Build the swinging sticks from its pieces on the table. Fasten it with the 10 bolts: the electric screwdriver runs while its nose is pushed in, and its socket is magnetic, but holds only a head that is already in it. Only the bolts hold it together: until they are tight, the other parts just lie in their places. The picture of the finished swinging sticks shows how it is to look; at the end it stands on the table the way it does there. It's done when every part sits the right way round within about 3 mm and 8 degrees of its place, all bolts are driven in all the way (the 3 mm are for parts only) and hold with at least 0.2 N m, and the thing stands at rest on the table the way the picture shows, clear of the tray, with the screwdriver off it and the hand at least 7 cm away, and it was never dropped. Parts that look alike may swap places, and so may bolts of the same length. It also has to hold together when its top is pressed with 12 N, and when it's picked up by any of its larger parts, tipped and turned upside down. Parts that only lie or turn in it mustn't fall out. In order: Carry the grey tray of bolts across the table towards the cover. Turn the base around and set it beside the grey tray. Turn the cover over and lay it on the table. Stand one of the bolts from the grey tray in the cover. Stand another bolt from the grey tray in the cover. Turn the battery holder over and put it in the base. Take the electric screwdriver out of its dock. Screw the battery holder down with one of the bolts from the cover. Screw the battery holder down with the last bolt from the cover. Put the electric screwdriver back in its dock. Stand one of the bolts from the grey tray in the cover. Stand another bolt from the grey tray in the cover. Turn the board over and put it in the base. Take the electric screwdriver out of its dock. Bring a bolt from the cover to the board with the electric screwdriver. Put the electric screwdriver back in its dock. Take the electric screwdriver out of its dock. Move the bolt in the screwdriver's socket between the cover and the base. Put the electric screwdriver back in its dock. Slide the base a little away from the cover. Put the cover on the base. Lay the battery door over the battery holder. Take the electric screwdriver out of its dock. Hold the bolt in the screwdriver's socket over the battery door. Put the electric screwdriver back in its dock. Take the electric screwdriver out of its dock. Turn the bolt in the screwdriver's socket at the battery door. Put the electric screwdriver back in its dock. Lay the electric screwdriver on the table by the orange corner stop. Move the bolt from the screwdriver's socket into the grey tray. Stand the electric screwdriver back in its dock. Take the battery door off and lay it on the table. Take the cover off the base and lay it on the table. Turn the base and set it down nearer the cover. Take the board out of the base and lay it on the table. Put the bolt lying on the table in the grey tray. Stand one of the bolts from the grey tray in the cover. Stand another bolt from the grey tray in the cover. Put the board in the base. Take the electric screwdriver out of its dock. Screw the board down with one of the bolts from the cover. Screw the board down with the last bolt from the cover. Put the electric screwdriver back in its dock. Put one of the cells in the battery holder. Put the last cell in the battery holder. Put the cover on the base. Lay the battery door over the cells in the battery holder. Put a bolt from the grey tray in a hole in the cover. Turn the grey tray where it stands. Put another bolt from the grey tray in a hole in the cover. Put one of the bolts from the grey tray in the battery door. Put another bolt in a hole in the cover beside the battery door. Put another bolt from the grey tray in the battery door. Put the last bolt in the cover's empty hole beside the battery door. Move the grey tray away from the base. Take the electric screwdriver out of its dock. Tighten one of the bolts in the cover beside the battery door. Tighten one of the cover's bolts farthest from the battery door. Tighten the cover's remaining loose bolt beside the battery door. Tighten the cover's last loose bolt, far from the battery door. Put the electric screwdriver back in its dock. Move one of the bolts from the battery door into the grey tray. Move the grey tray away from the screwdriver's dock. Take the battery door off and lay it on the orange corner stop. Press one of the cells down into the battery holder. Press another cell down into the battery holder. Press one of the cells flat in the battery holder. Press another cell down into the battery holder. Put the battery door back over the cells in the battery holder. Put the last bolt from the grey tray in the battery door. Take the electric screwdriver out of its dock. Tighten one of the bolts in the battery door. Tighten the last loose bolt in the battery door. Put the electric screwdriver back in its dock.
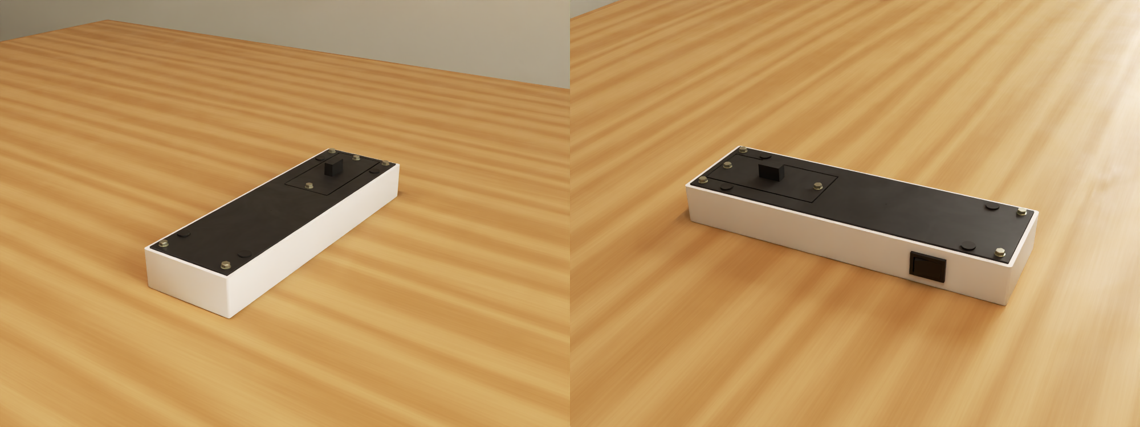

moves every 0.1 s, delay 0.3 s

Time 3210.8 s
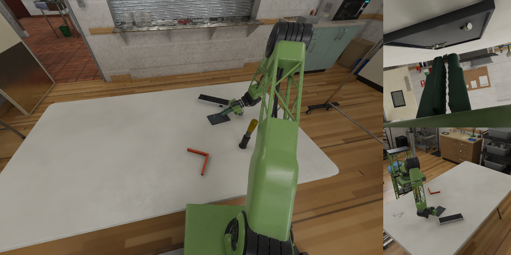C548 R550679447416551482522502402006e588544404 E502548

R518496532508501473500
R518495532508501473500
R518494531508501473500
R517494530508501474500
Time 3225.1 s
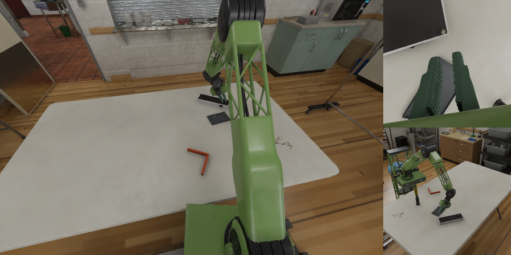C548 R562669467550586488584449480020e537527397 E502548

R491503484480481495500
R491503485479482495500
R491503485478483495504
R490503485478484496500
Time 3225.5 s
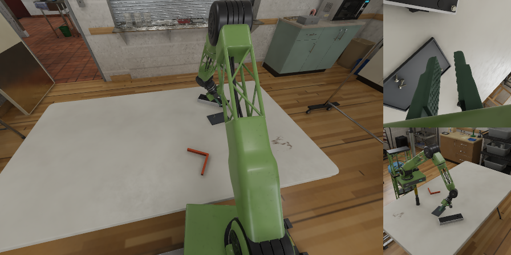C548 R558670460562576482578441521017e530531399 E502548

R489504485477485496500
R489505485477485496500
R489507487476486497500
R489508487476487497500
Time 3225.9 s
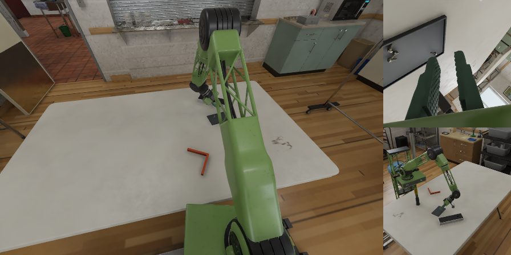C548 R553672453572565476564451559022e522535401 E502548

R489512487476488497500
R490512486477489498506
R492510488481491499500
R495507492487494499500
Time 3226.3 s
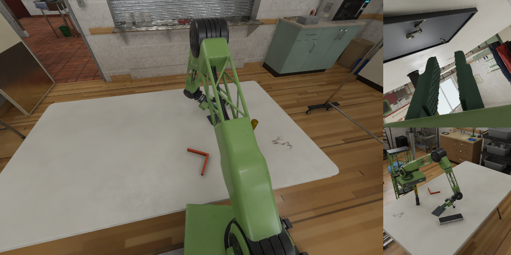C548 R549675447581552471546476585021e514543404 E502548

R497505495492497499496
R498503497495499499500
hold
R499500500
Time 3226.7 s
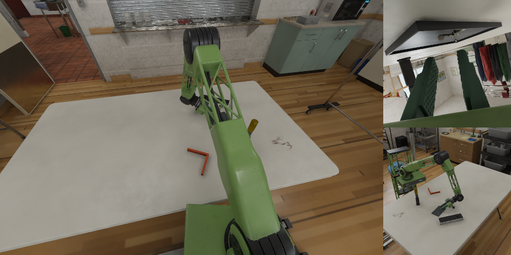C548 R546679442585542470535498594028e508550407 E502548

hold
hold
hold
hold
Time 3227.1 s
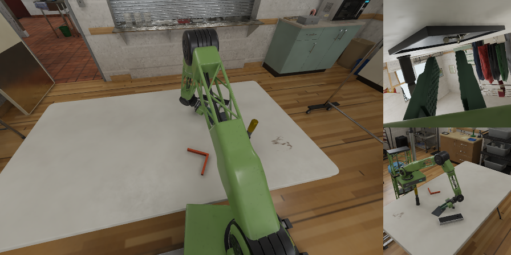C548 R545679441586541469534501594024e507552407 E502548

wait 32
R500500500500500500494
R500502501500499500500
R500505502500497500487
R500506503500497500500
R501507503500497500500
R501507502500497500500
R500506501
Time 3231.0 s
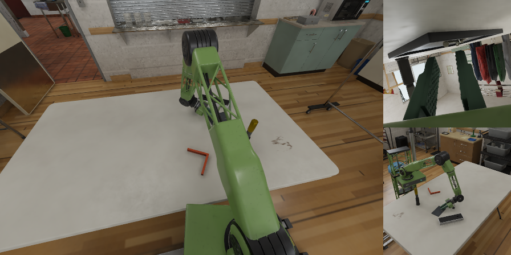C548 R545681442586541471532501595024e506552407 E502548

hold
R501501500
R501500499
R500501499
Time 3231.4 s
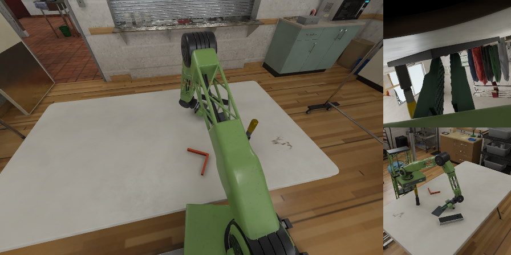C548 R545683443587541474529500596011e505554408 E502548

R499503499
R499505500
R500504500
hold
